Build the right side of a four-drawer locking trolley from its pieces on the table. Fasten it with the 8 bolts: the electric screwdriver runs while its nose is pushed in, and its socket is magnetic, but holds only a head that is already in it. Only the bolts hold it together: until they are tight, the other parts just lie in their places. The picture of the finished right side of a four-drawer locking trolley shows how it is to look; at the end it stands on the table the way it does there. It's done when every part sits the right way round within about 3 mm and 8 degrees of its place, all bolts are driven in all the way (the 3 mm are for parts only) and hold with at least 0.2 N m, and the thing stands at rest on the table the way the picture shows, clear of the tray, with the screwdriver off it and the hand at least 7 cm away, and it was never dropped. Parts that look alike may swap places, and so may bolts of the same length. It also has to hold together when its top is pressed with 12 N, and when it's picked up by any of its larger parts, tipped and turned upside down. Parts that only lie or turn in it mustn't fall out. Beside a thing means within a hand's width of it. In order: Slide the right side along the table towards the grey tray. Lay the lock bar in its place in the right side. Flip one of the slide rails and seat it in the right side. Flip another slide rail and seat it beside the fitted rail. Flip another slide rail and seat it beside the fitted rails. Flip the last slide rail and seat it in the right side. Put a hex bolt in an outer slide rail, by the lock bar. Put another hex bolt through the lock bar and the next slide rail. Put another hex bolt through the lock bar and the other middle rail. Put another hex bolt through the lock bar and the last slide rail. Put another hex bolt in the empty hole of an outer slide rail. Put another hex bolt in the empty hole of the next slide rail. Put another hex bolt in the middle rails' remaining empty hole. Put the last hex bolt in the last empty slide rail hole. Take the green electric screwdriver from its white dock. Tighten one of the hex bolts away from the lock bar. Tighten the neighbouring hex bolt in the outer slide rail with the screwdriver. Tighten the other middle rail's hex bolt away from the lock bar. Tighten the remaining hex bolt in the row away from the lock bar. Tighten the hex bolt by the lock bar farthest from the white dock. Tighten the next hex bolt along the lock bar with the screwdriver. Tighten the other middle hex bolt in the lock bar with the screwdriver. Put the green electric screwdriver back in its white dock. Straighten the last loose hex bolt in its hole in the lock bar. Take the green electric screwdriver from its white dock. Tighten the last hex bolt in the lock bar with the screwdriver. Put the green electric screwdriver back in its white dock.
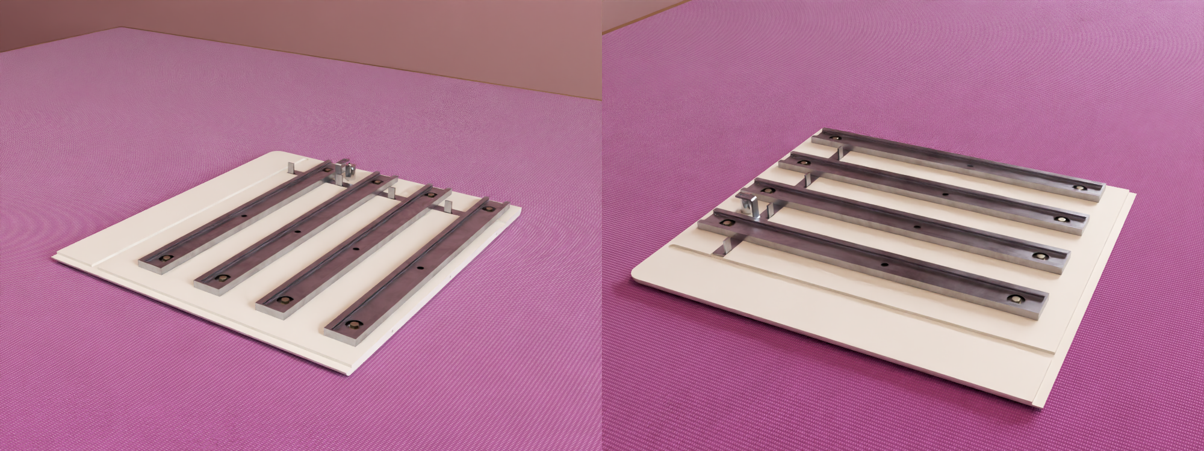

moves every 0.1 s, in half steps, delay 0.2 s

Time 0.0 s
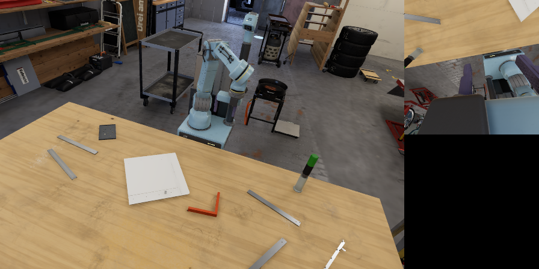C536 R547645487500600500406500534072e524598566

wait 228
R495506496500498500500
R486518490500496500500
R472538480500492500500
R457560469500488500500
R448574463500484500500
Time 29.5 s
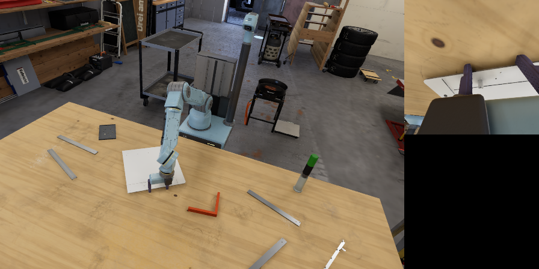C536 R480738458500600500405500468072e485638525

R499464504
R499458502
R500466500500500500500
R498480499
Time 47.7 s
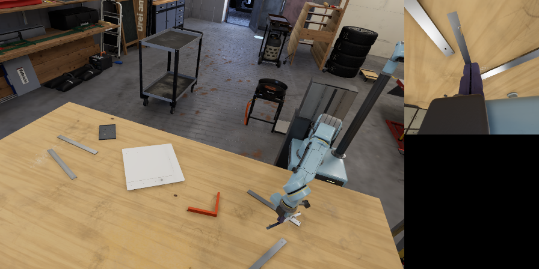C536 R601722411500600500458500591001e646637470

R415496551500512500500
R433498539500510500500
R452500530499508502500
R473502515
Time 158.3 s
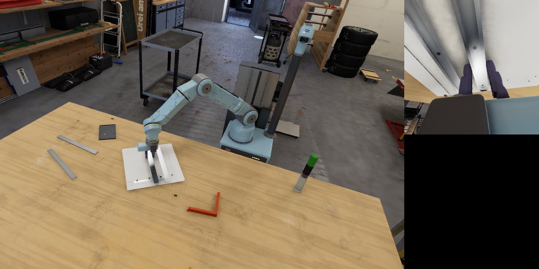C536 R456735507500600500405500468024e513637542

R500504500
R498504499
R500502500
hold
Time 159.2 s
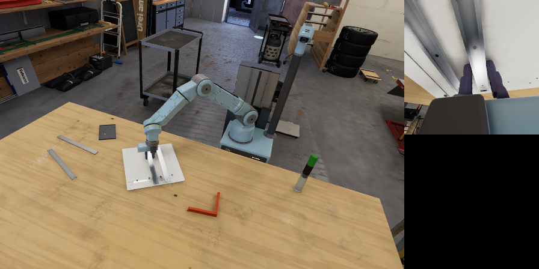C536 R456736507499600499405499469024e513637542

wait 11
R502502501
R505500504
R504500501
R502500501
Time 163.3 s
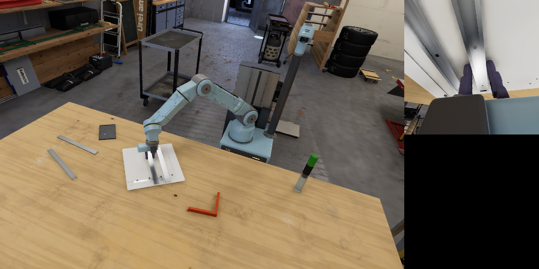C536 R456736507500600499405500468024e513637542

R494498498
R494500500
R495500503
R497500503
R499500504
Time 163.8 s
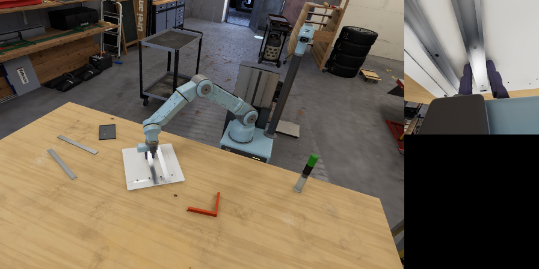C536 R456736507501600500405500468024e513638542

R501500504
R503500505
R505500505
R503500503
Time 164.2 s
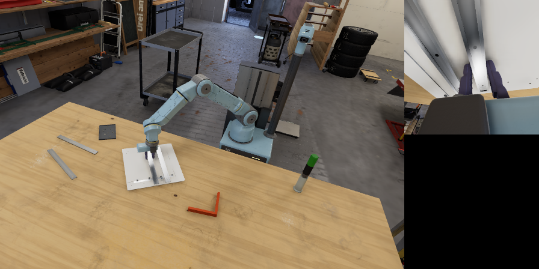C536 R456736507500600499405500468024e513637542

R500500500
R498500499
R498502499
hold
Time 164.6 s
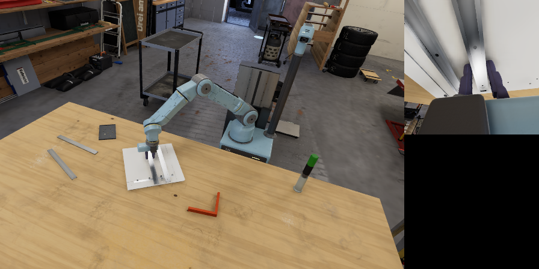C536 R456736507500600499405500468024e513637542

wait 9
R498502499502500501514
R498502499502500501509
hold
hold
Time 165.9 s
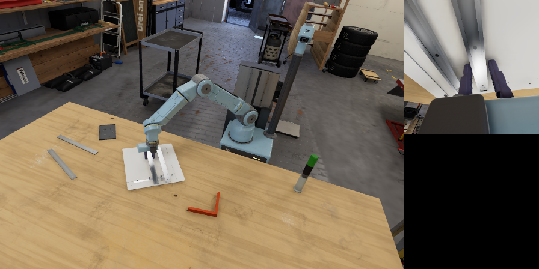C536 R456736507500600500405500468034e513637542

R498500499500500500503
R500494500
R502480501
R502460501
R500452500
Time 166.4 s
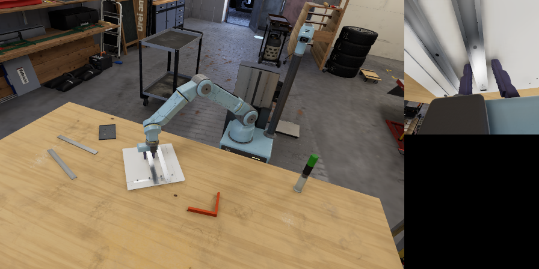C536 R457734507500600500405500468033e514636542

R500456500
R500470500
hold
hold
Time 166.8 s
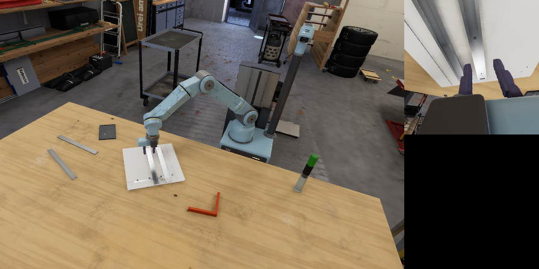C536 R457725507500600500405500468036e517632543

hold
hold
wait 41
R500500500500498500514
R497500495502490501500
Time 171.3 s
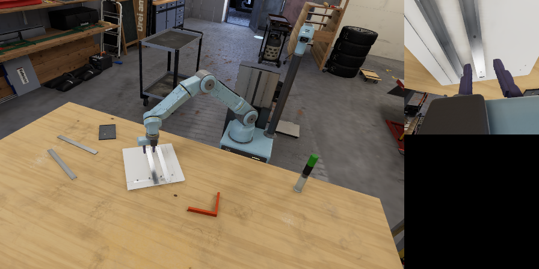C536 R457725507500600500405500468036e517632543

R494502492504480501500
R489506487505466504500
R486508484507454504500
R483508481507444506500
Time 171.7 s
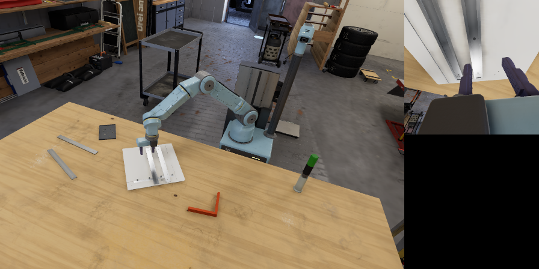C536 R455726505499600502411500454050e516633542

R483510479507440506500
R483508481506444508500
R483508481506448508500
R487504486505462505500
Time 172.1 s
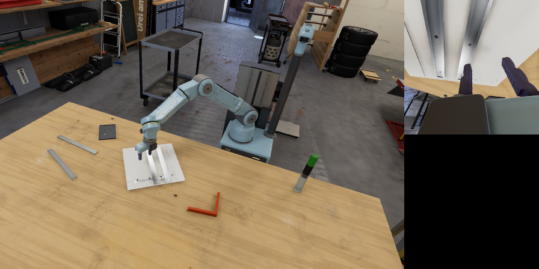C536 R452727502493600506435500424050e514637540

R493502490503474505500
R496500493499486502500
hold
R500502500500500500500
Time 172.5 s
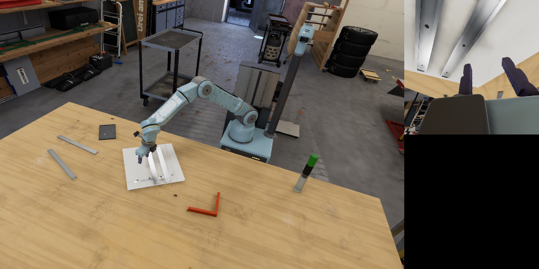C536 R450728498488599506458500409050e513639539

hold
R500500500
B500498500
B500492500
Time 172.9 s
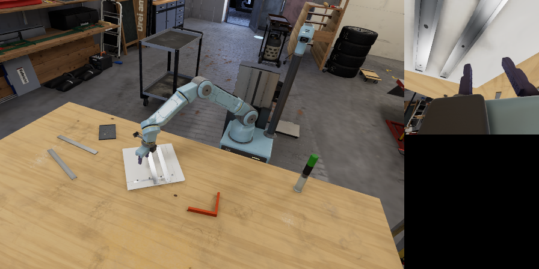C536 R450728498488599506458500409050e513639539

B500483500
B500474500
B499468500
B499462500
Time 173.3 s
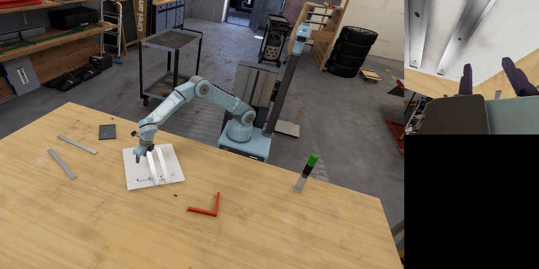C536 R443728501487599506458500409050e507639541

B500455500
B500448500
R499500502 B500443500
B499441500
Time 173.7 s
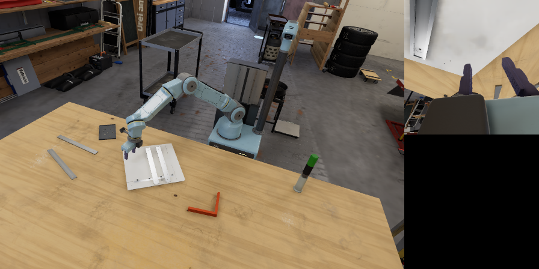C536 R425728507488599506458500409050e488639548

B499437500
B500433499
B499433499
B499433500
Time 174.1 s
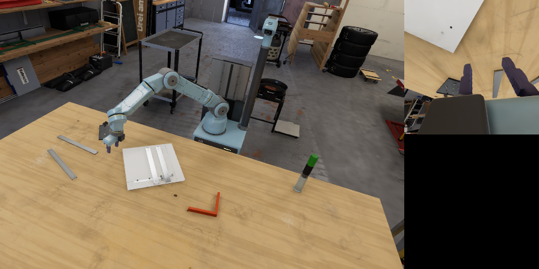C536 R402728516487599506458500409050e470639555

B500432500
B500433500
B499437500
B499438500
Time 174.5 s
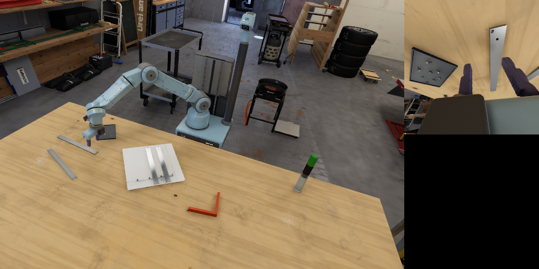C536 R371728527488599506457500410050e434639568

B500442500
B500447500
B500453500
B499459500
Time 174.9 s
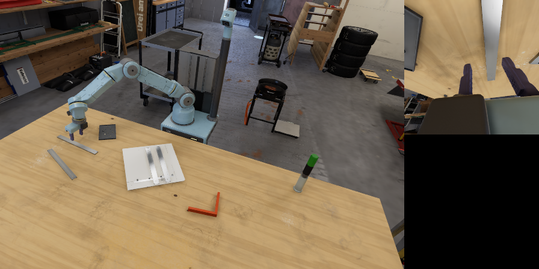C536 R347728536488599506457500409050e410639577

B499465500
B500472500
B500480500
B500489500
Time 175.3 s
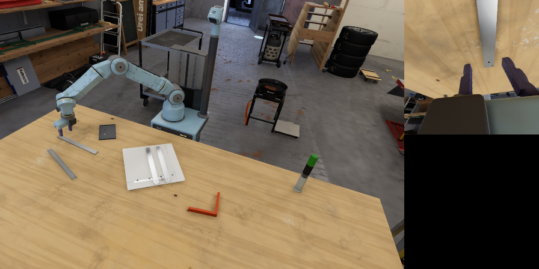C536 R332728541488599506457500409050e396639582

hold
hold
hold
hold
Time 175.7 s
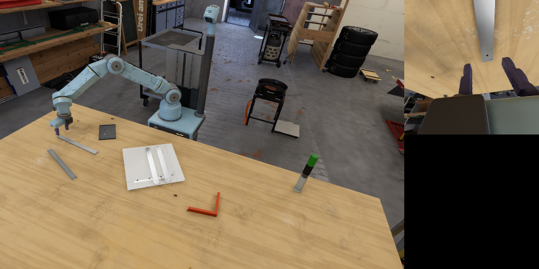C536 R330728542488599506457500409050e393639583

hold
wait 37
R496504499499500498486
R485514496498498493500
R472522494495498488500
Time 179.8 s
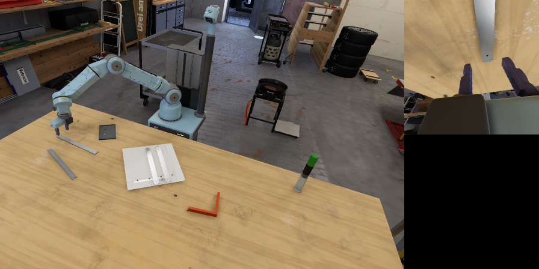C536 R329728542488599506458500409049e392639583

R464528494494498486500
R468528495494498486500
R478526496494498490500
R488520497
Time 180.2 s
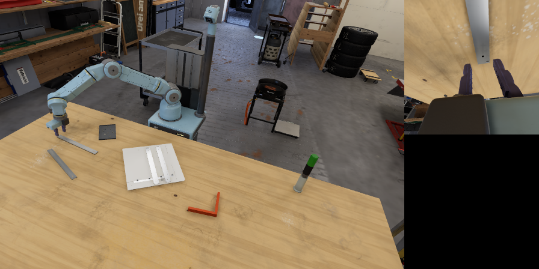C536 R324732541495600502459500409036e387648584

R496518499
R500518500
hold
hold
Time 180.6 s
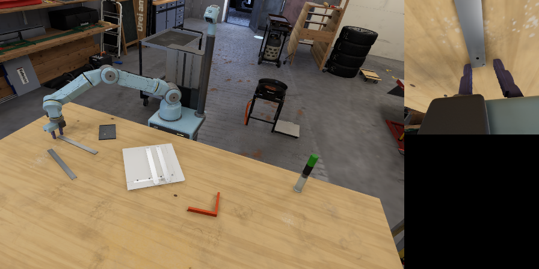C536 R321738541500600500460500409036e383655583

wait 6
R500502500501500498481
hold
hold
hold
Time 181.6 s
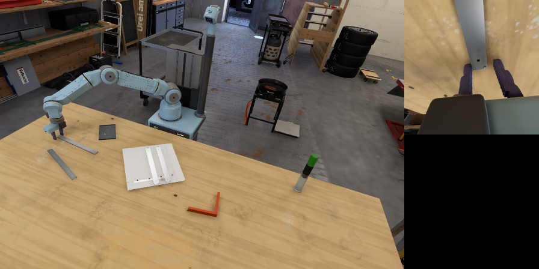C536 R321738541500600500459500409033e383656583

hold
hold
hold
R500502500500498500490
hold
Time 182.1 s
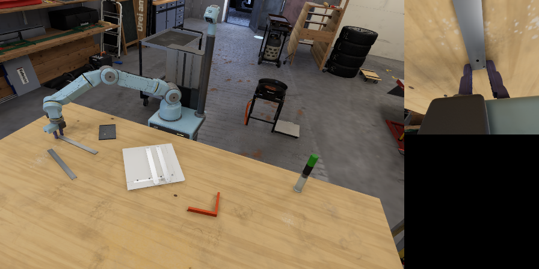C536 R321738540500600500459500409025e383656583

hold
R499502502500500500500
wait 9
R500498500
R500482500
R501460498
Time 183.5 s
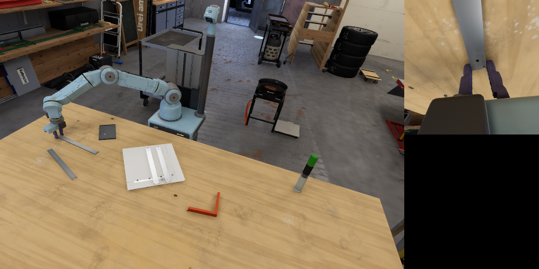C536 R321738540500600500459500409024e383656583

R503434497
R505420495
R509412496
R512412495
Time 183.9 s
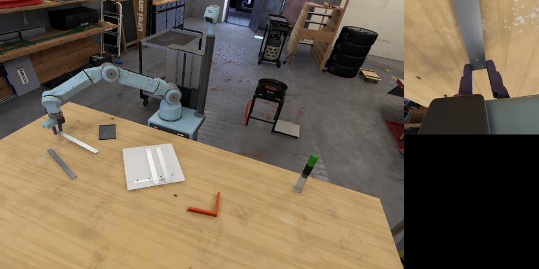C536 R322725540500600500460500408025e386649584

R514414494
R517416492
R521418491
R528420489
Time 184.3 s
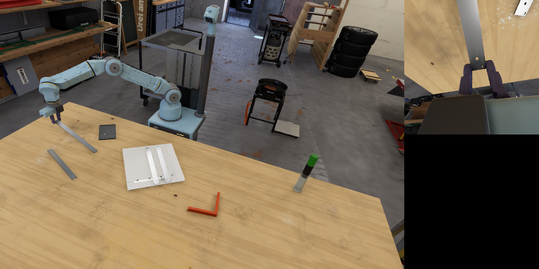C536 R325706539500600500460500408024e391641584

R533418486
R535420487
R538422484
R543424481
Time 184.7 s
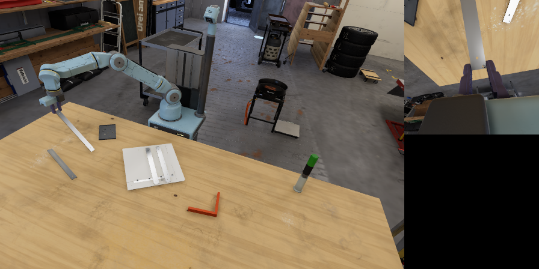C536 R332689536500600500460500408025e398632584

R550430478
R556434476
R558438477
R562438478
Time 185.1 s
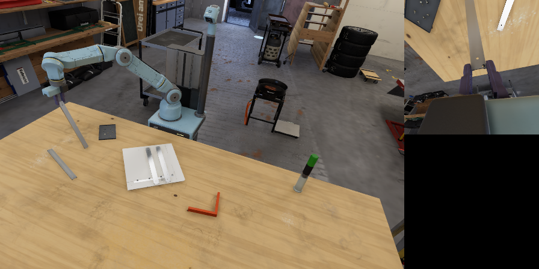C536 R342673531500600500460500408024e406624583

R571448484499504502500
R579462491503510505500
R589478502504514507500
R599492511506518510500
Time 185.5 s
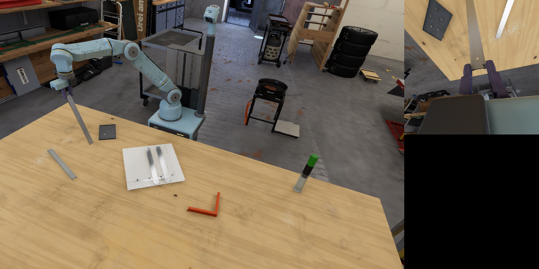C536 R357662528498600501457500410024e417614584

R603496516507520512500
R606496515507520510500
R604494514507520510500
R598496513507520510500
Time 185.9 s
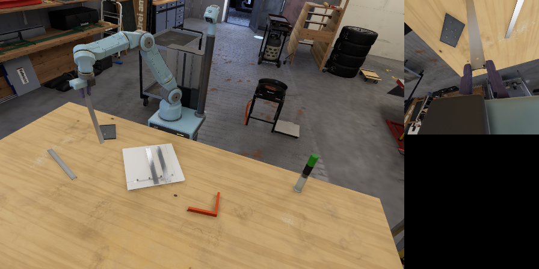C536 R380661531490599507444500417024e436602591

R602498514509520511500
R597498517510520509500
R601498518508520508500
R601498516508520508500
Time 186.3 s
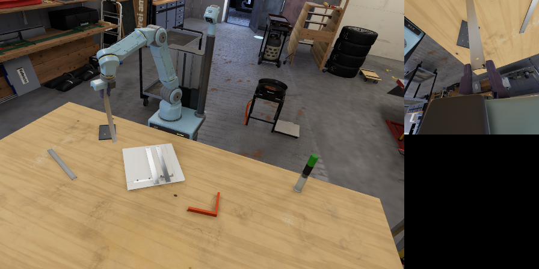C536 R402661534483597515432500427024e450596596

R603500516510520507500
R606502515512520508500
R604500514512520508500
R606500515510520507500
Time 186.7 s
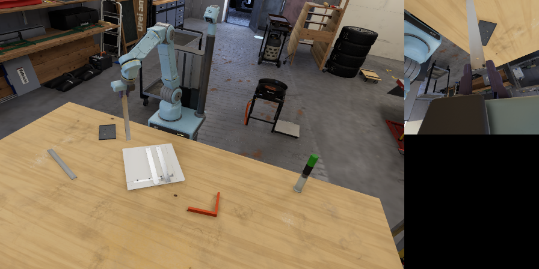C536 R422661537480595524423500437024e458594600

R607500517510520507500
R605498517511520505500
R605498517513520506500
R607498519513520506500
